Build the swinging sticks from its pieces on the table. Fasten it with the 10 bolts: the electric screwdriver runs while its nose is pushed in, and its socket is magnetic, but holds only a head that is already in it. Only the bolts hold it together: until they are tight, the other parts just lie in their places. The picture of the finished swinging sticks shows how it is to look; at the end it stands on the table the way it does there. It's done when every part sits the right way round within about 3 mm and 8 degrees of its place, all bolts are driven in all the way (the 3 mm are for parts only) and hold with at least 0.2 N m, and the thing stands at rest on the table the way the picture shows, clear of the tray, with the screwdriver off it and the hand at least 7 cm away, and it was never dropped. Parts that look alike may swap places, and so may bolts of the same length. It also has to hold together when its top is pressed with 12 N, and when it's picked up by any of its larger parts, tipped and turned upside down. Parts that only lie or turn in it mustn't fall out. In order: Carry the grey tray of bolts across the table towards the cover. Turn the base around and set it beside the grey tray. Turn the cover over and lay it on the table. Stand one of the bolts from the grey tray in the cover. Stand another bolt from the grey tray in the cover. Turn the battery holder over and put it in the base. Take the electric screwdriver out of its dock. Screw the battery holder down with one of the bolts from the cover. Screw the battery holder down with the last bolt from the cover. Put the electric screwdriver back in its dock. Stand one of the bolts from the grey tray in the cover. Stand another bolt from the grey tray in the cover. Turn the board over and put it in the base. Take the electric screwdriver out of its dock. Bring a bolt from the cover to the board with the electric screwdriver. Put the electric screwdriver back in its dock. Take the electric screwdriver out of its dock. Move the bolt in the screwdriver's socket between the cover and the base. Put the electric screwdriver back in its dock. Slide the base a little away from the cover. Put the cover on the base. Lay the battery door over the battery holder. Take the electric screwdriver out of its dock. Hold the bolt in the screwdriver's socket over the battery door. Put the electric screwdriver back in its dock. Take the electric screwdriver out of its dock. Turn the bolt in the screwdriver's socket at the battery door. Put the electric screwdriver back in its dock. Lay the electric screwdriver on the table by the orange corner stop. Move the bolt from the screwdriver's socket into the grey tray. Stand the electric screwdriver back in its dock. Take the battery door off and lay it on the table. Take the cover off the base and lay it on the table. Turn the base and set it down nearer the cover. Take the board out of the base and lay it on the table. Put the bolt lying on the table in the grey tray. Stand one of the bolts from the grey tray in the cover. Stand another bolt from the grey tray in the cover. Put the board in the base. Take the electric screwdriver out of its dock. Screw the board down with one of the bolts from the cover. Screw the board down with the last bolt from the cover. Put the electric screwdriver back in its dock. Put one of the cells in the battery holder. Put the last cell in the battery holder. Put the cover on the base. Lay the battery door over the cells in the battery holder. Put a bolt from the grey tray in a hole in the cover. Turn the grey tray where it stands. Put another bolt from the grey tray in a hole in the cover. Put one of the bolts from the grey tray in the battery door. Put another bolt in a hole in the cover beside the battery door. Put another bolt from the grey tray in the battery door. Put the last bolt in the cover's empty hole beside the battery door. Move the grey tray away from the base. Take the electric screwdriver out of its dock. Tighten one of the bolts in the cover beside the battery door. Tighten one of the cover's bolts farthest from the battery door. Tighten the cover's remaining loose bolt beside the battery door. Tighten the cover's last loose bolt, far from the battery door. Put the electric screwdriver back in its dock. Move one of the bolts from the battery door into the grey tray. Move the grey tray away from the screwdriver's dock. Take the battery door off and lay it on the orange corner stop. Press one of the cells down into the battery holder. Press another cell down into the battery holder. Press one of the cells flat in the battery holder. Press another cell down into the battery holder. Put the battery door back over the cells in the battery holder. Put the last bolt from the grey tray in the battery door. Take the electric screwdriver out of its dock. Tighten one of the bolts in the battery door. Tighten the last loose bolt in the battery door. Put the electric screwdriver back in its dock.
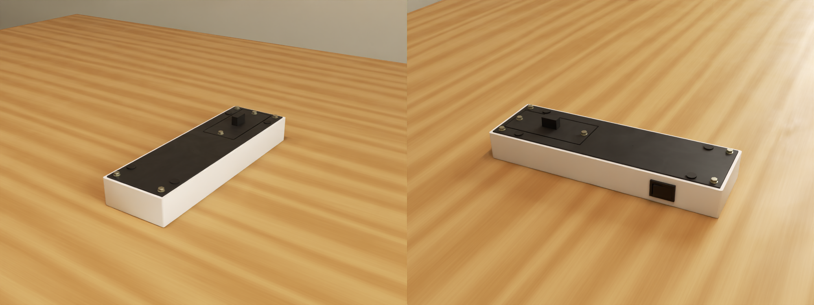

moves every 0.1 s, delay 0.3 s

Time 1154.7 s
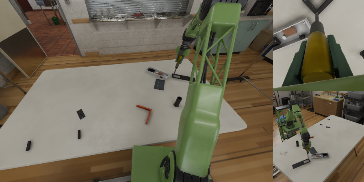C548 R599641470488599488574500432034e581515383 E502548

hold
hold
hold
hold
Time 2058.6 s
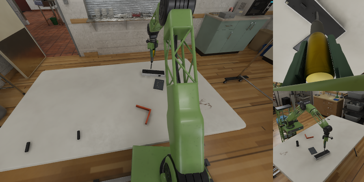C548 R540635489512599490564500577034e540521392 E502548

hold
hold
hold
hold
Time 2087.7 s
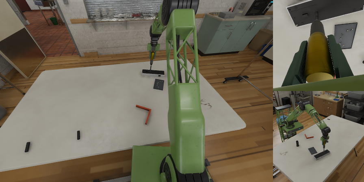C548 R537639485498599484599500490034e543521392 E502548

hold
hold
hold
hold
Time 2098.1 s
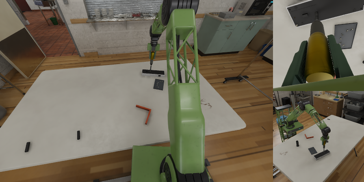C548 R537639485498599484599500490034e543521392 E502548

hold
hold
hold
hold
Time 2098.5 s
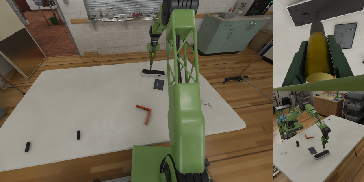C548 R537639485498599484599500490034e543521392 E502548

hold
hold
hold
hold
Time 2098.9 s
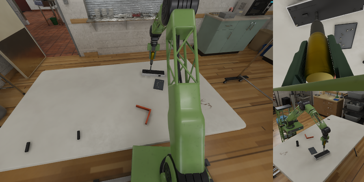C548 R537639485498599484599500490034e543521392 E502548

hold
hold
hold
hold
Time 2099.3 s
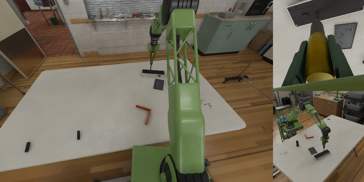C548 R537639485498599484599500490034e543521392 E502548

hold
hold
hold
hold
hold
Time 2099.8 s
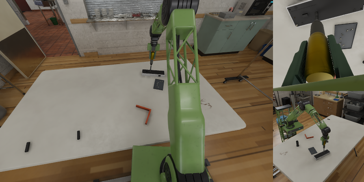C548 R537639485498599484599500490034e543521392 E502548

hold
hold
hold
hold
hold
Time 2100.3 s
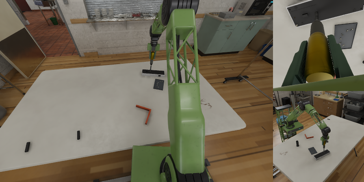C548 R537639485498599484599500490034e543521392 E502548

hold
hold
hold
hold
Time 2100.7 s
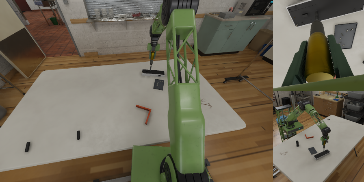C548 R537639485498599484599500490034e543521392 E502548

hold
hold
R501500500
R502501501
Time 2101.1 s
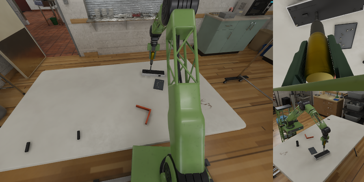C548 R537639485498599484599500490034e543521392 E502548

R502501501
R501500501
hold
R499500500
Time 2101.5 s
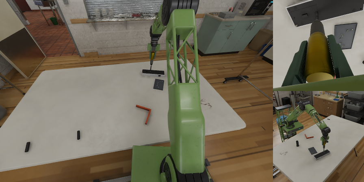C548 R538640485498599484599500490034e543522393 E502548

hold
R500499500
hold
hold
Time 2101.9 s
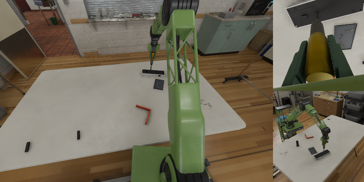C548 R538640485498599484599500490034e544522393 E502548

hold
hold
hold
hold
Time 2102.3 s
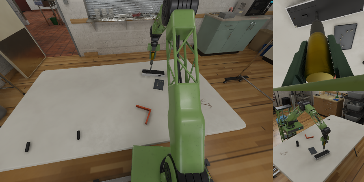C548 R538640485498599484599500490034e544522393 E502548

hold
hold
hold
hold
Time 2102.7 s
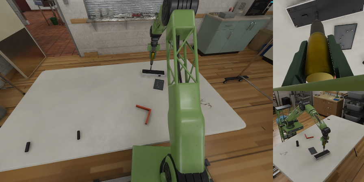C548 R538640485498599484599500490034e544522393 E502548

hold
hold
hold
hold
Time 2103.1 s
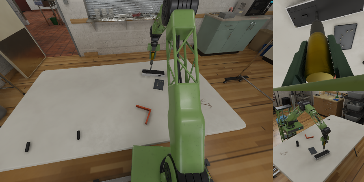C548 R538640485498599484599500490034e544522393 E502548

hold
hold
hold
hold
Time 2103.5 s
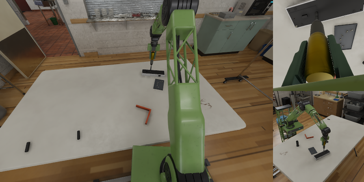C548 R538640485498599484599500490034e544522393 E502548

hold
hold
hold
hold
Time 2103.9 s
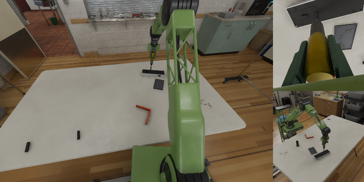C548 R538640485498599484599500490034e544522393 E502548

hold
hold
hold
hold
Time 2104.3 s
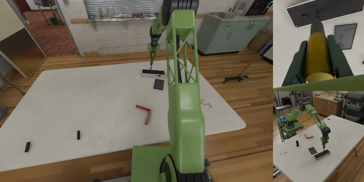C548 R538640485498599484599500490034e544522393 E502548

hold
hold
hold
hold
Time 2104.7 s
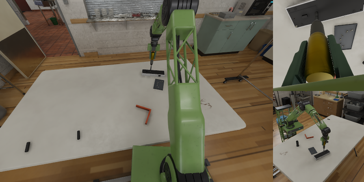C548 R538640485498599484599500490034e544522393 E502548

hold
hold
hold
hold
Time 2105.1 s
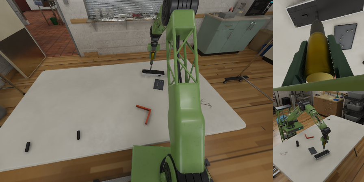C548 R538640485498599484599500490034e544522393 E502548

hold
hold
hold
hold
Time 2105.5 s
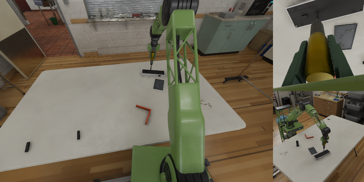C548 R538640485498599484599500490034e544522393 E502548

hold
hold
hold
hold
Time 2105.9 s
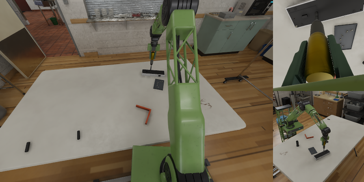C548 R538640485498599484599500490034e544522393 E502548

hold
hold
hold
hold
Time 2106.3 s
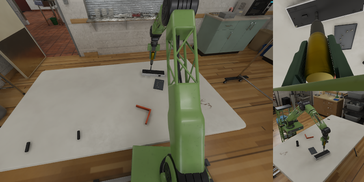C548 R538640485498599484599500490034e544522393 E502548

hold
hold
hold
hold
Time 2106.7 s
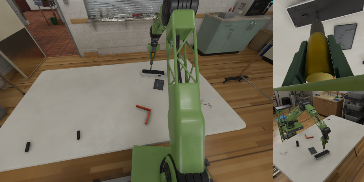C548 R538640485498599484599500490034e544522393 E502548

hold
hold
hold
hold
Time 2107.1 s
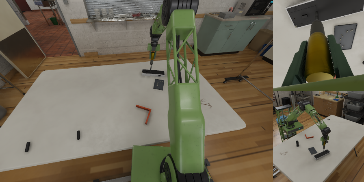C548 R538640485498599484599500490034e544522393 E502548

hold
hold
hold
R500500499
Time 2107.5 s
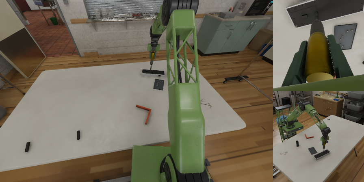C548 R538640485498599484599500490034e544522393 E502548

R500501500
R500501501
R500501500
R500501500
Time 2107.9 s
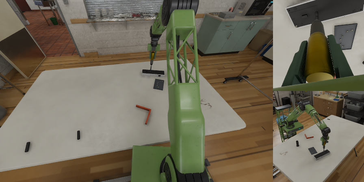C548 R538640485498599484599500490034e544522393 E502548

hold
hold
hold
hold
